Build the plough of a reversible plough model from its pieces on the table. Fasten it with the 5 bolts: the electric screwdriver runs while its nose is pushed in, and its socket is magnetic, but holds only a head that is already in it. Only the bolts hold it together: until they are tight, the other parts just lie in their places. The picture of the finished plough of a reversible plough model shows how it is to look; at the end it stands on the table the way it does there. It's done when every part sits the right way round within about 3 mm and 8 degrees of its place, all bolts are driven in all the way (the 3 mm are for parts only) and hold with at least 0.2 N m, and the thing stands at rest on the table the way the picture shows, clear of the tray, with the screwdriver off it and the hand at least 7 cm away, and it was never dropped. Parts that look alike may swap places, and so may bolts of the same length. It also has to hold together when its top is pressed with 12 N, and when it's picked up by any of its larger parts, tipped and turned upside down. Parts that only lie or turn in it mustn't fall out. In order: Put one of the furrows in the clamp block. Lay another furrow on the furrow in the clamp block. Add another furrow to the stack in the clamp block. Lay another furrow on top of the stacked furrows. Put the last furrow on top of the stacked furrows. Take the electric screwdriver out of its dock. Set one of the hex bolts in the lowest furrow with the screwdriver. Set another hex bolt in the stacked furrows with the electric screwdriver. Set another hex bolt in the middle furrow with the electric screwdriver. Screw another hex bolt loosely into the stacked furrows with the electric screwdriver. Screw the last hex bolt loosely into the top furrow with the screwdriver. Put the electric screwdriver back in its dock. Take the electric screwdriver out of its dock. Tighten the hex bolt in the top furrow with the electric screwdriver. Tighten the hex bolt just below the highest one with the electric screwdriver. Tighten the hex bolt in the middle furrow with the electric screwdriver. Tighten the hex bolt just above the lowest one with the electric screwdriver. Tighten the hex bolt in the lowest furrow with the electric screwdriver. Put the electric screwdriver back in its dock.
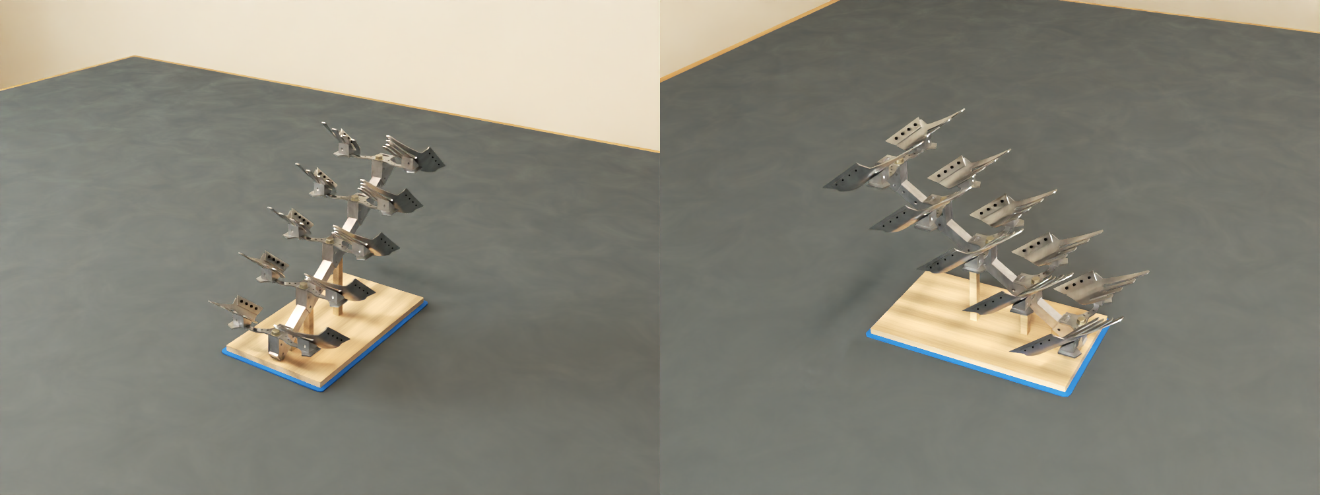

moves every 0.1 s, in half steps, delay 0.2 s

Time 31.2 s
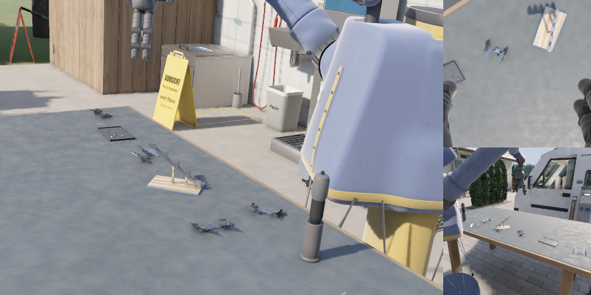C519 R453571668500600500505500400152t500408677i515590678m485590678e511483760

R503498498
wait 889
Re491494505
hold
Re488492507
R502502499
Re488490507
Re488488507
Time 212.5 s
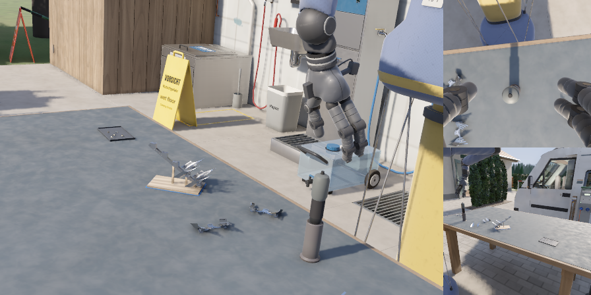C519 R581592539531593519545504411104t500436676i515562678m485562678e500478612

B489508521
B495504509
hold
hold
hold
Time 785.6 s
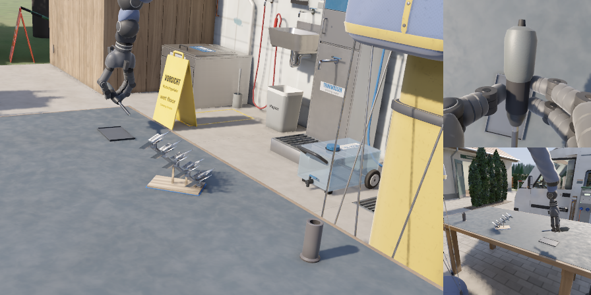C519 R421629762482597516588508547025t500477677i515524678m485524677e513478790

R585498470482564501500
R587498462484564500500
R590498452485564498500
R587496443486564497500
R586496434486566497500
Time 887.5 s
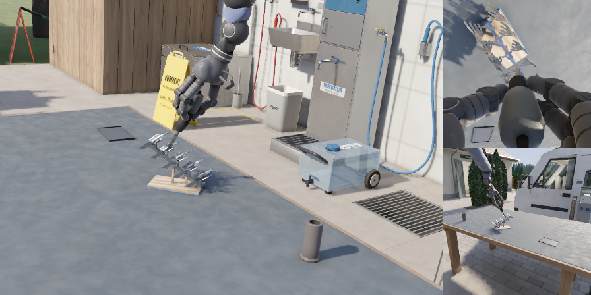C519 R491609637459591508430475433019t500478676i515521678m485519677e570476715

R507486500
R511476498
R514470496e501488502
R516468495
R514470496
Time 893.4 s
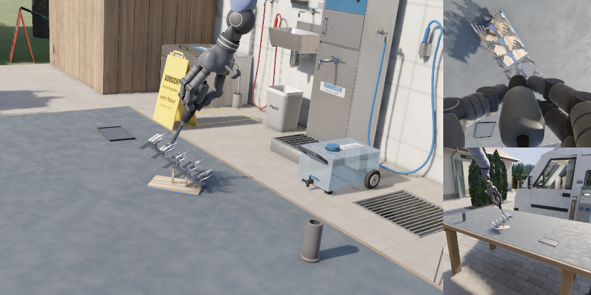C519 R494602637459591508430475433019t500479676i515521678m485520678e571472717

hold
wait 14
R502488499
R499472498499500494500
R489464502495502484500
R475468508491504466500
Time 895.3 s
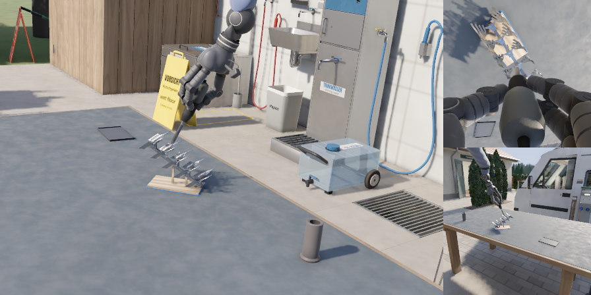C519 R494600636461592508430476433019t500479676i515521678m485520678e571472718

R464482510488504453500e479496442
R460500508490504452500
R470518504492504463500
R487538501496504481500
R501544502m500484494
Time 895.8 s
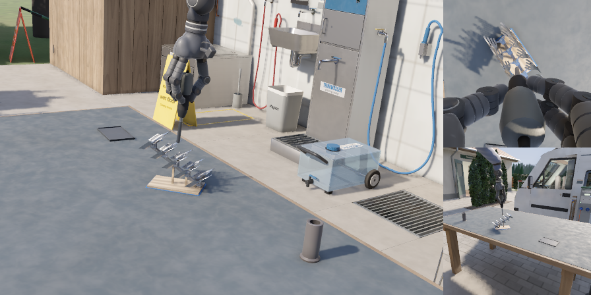C519 R485600639498600499422498438019t500479676i515521678m485520678e567472704

R505536501
R505520501
R504506500
hold
hold
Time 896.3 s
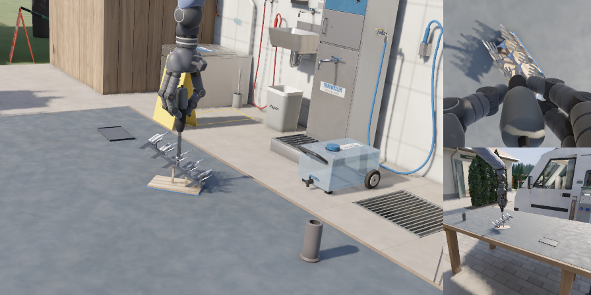C519 R485608639499600499421498438019t500479676i515521678m485520678e566477701

hold
hold
hold
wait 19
R503500498
R503504498
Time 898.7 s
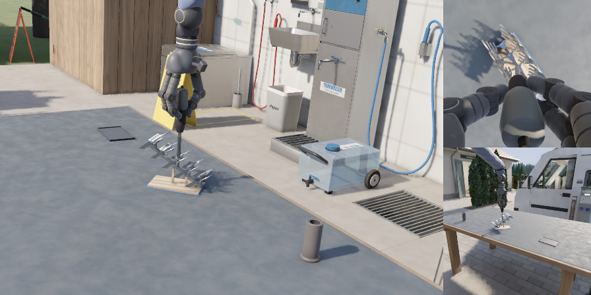C519 R485609639499600499421498438019t500479676i515521678m485520678e566477701

R502506499
R503502501
R504498500
R504498500
hold
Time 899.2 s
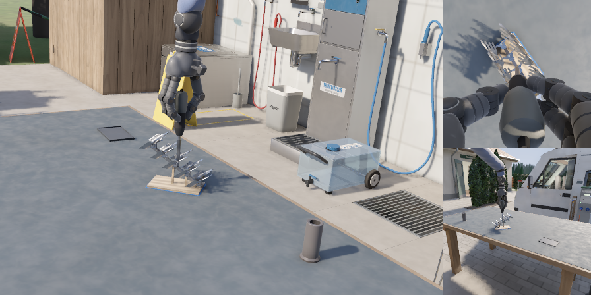C519 R485611639498600499421498438019t500479676i515521678m485520678e566479700

hold
hold
hold
hold
hold
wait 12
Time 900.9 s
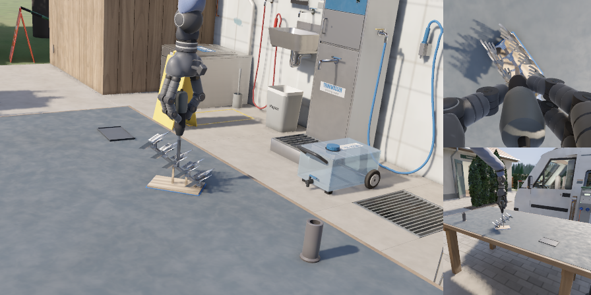C519 R485611639498600499421498438019t500479676i515521678m485520678e566479700

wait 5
R503500498
R503504498
hold
R503504501
hold
R504504500
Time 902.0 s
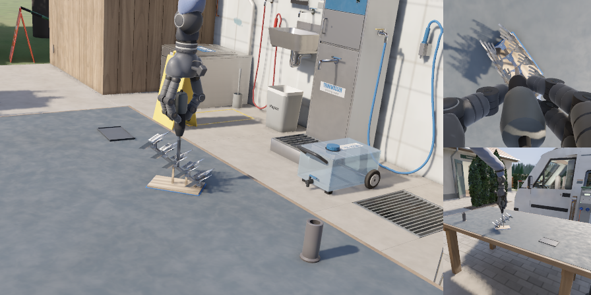C519 R485611638498600499421498438019t500479676i515521678m485520678e566479700

R504502500
hold
R504502500
R504504500
hold
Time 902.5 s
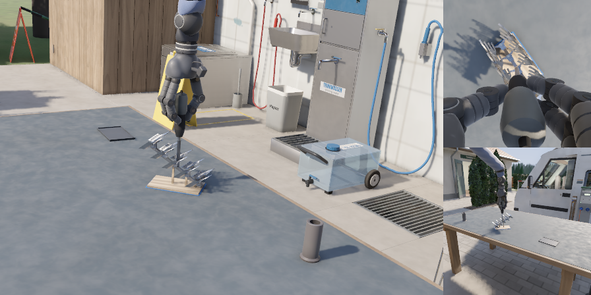C519 R485612638498600499421498438019t500479676i515521678m485520678e566480700

hold
hold
R504504500
hold
hold
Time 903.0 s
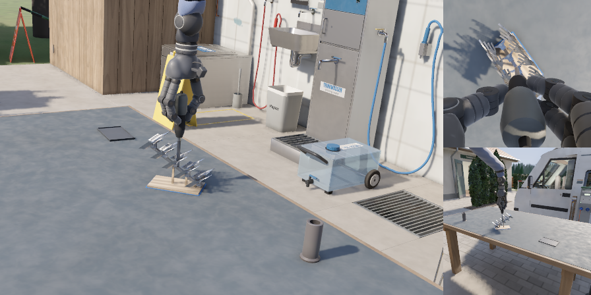C519 R485612638498600499421498438019t500479676i515521678m485520678e566480700

R503504501t500520492
hold
hold
hold
hold
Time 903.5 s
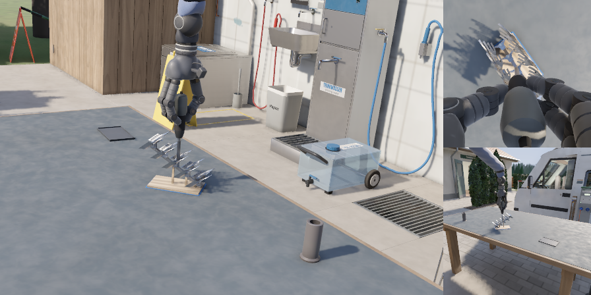C519 R485613638498600499422498438019t500479676i515521678m485520678e566480699

hold
R505502501
hold
hold
hold
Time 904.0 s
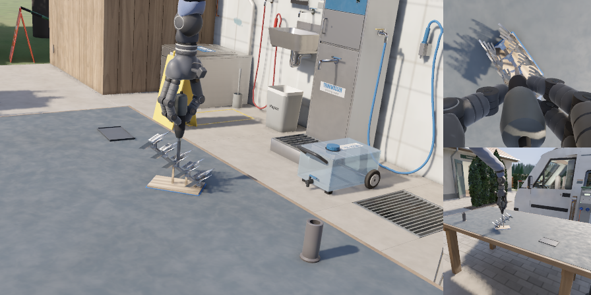C519 R485613638498600499421498438019t500479676i515521678m485520678e566480700

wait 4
R504500500
R507498500501500502500
R520500498503500512500
R535502495505500523500e512494544
R544504495506500529500
R545506494504500530500
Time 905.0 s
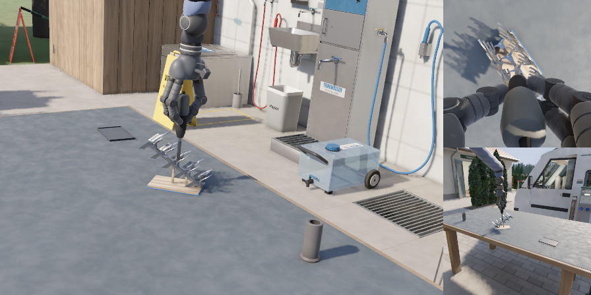C519 R488613638490599501422493438019t500479676i515521678m485520678e568478706

R544508492504500530500
R541510491506500529500
R535510493506500525500
R527508495504500519500
R517506497502500511500
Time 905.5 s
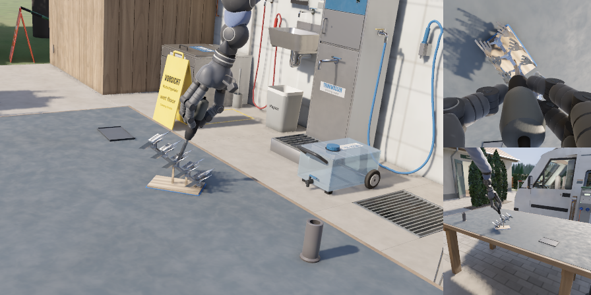C519 R498614636462592506427474437019t500479676i515521678m485520678e571479716

hold
R504496500
R504492500
R507486500i500484494m500483493
R511478498
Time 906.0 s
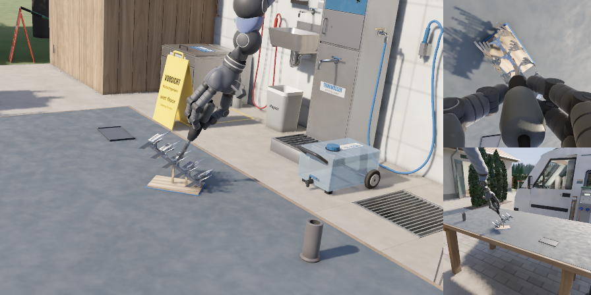C519 R499615636459591507428472437019t500479676i515521678m485520678e571479717

R514470496e499488503
R515468498
R512468497
R511472496
hold
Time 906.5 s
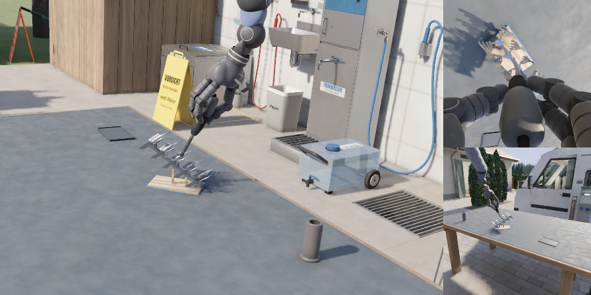C519 R502609635459591507428472437019t500479676i515521678m485519678e572476719

hold
R504496500
R504494500
hold
hold
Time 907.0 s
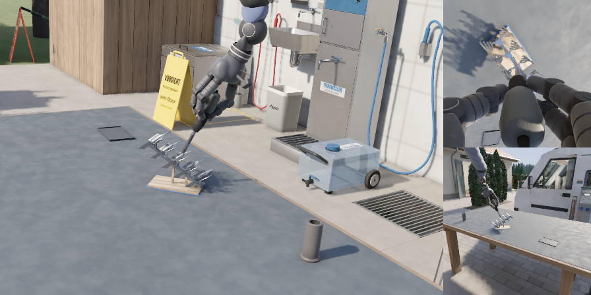C519 R502607635459591507428472437019t500479676i515521678m485519678e572476719

hold
hold
hold
R504500500
hold
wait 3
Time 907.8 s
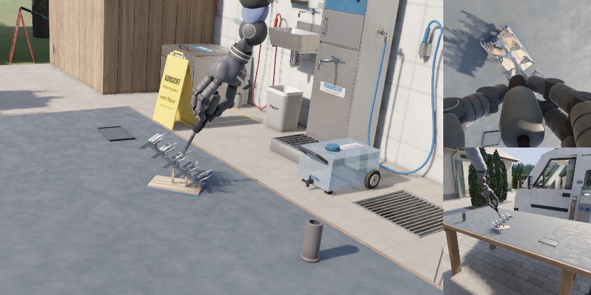C519 R503608635459591507428472437019t500479676i515521678m485519678e572476719

R502494499
hold
hold
hold
R504494500
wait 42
R503492498
R500480500500500496500
R496466500498500489500
R480466505493502474500
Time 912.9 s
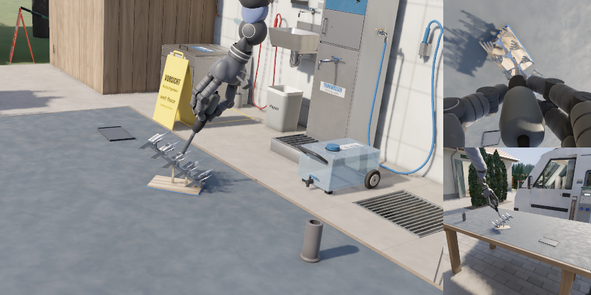C519 R502607635460591507428473437019t500478676i515521678m485519678e572476719

R466474509490506457500
R460492508490506452500
R466512506490504457500
R482532501493504474500e481524441
R498546501
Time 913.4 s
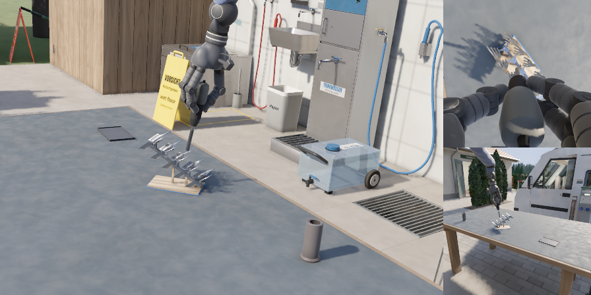C519 R495605637495600499420495441019t500479676i515521678m485519678e569476710

R505540501
R507526503
R504514500
hold
hold
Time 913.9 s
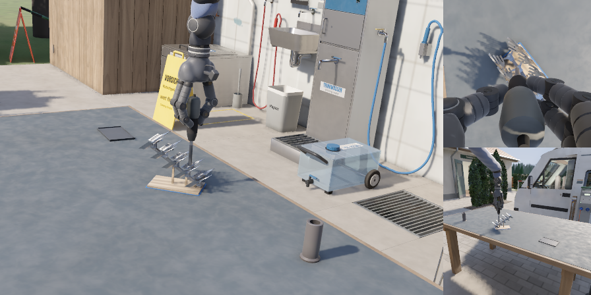C519 R494615637499600499419498442019t500479676i515521678m485519678e568481706

hold
hold
Rm500484494
hold
hold
hold
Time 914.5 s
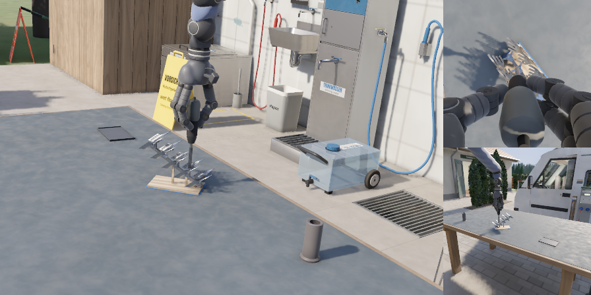C519 R494615637498600499419498442019t500479676i515521678m485519678e568481706

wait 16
R502498499
R502500499
R503500498
R503498498
R503498501
R503496501
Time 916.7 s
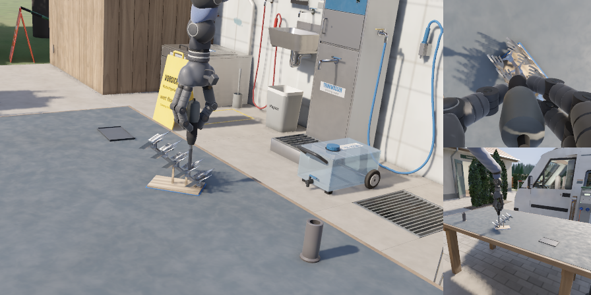C519 R494617637498600499419498442019t500479676i515521678m485519678e567482705

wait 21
R504498500
R504500500
R503502501
R503504501
R504504500
R503504498i500484495
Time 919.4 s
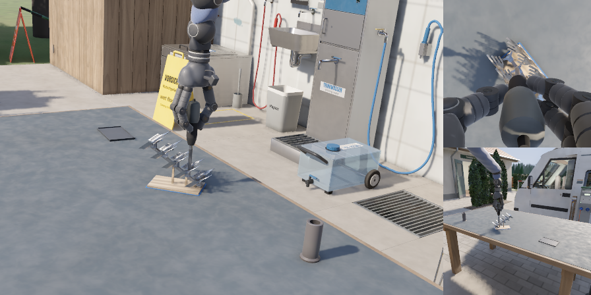C519 R494617637498600498419498442019t500479676i515521678m485519678e567482705

R502504499
R503504501
hold
hold
hold
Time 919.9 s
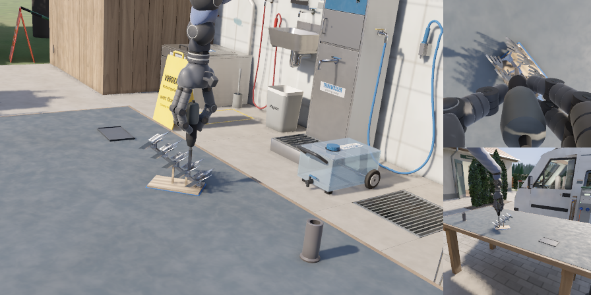C519 R494618637498600499419498442019t500479676i515521678m485520678e567482705

R504502500
hold
hold
R503502501
hold
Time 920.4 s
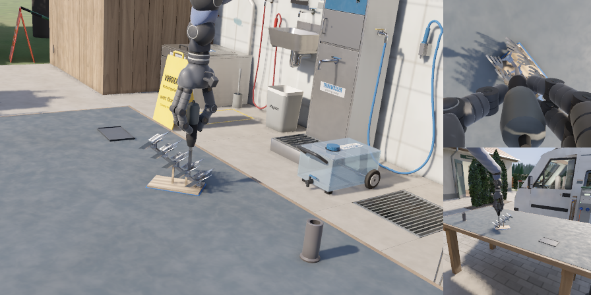C519 R494618637498600498419498442019t500479676i515521678m485520678e567483705

R505502501
R505504501
hold
hold
hold
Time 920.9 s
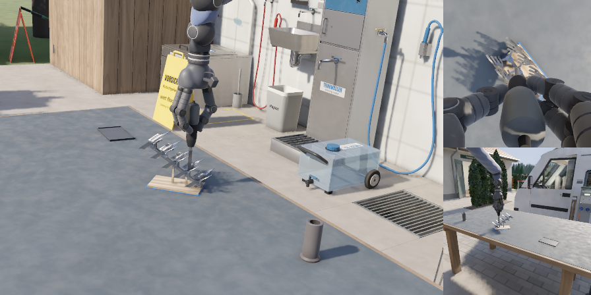C519 R494618637498600498419498442019t500479676i515521678m485520678e567483705

hold
Ri500484494
hold
hold
hold
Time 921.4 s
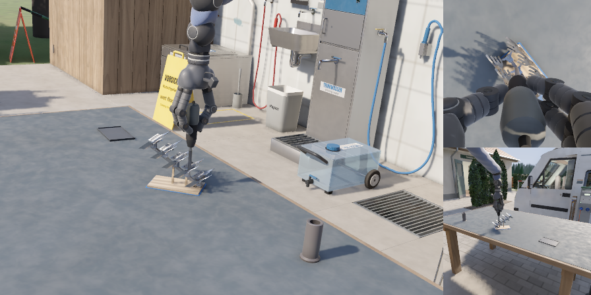C519 R494618637498600498419498442019t500479676i515521678m485520678e567483705

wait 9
R504498500
R513498499502500508500
R527500495504500519500
R541502494504498526500
R544504492506498529500
R544508492507500531500
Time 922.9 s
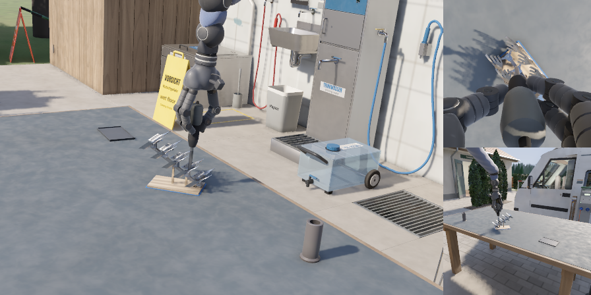C519 R499618636484599501420488441019t500479676i515521678m485520678e569482712

R543510490505500532500
R540512492505500527500e504508511
R534510494505500523500
R523506495502500515500
hold
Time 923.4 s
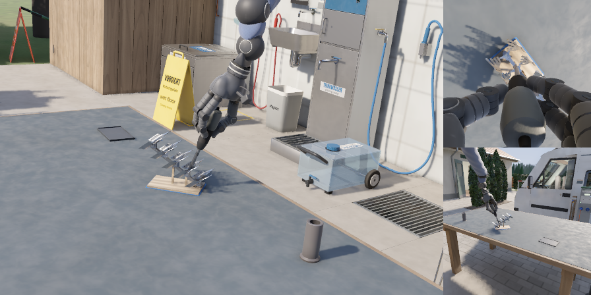C519 R507620634460591506425471440019t500479676i515521678m485520678e571483717

R505500501501500502500
R504494500
R506488499
R511482498
R514474496
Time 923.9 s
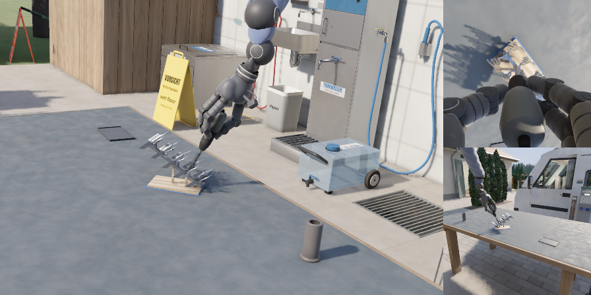C519 R508620634458591507426470440019t500479676i515521678m485520678e572483718

R514468496
R514468496
R514472496
R510480497
hold
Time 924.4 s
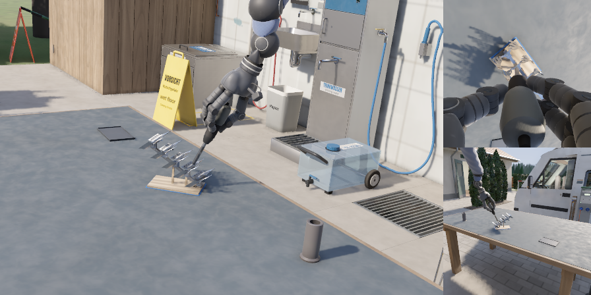C519 R511614633458591506426470440019t500479676i515521678m485520678e573481720

hold
hold
hold
hold
hold
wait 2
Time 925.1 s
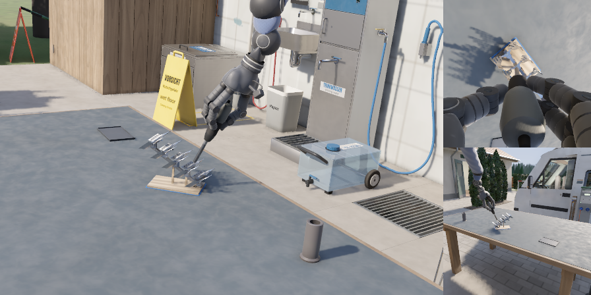C519 R511613633458591507426470440019t500479676i515521678m485520678e573481720

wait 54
R502488499499500498500
R498474501499502494500
R488464503495502484500i500483494e500482500
R473468505491504466500
R461478509491504454500
R459496506490504452500
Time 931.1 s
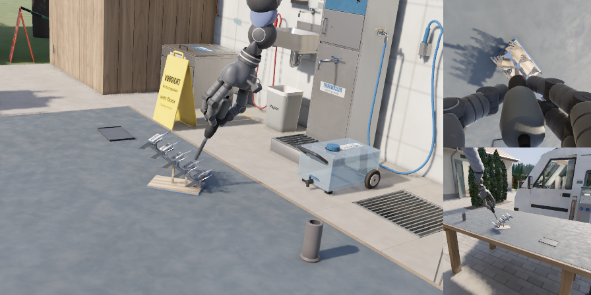C519 R509609634471596504421479442019t500479676i515521678m485520678e572478720

R472522503492504463500
R487540501496504481500
R498544501e493526474
R505536504
R505520501
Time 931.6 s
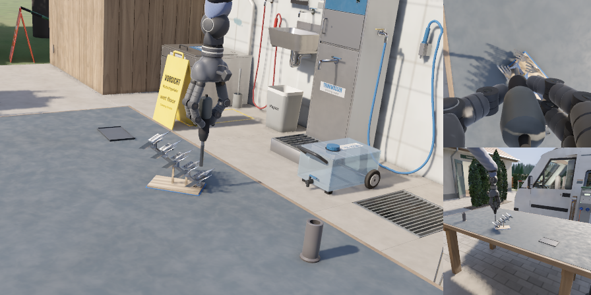C519 R502615635498600498416498445019t500479676i515521678m485520678e569482711

R504508500
R502498499
hold
hold
hold
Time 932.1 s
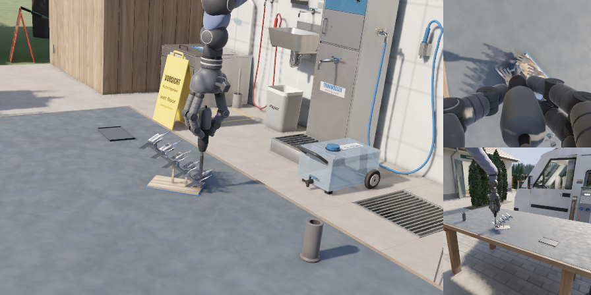C519 R502621635498600498416497445019t500479676i515521678m485520678e569484710

hold
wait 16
R504496500
R506500499
R506504499
R503504498
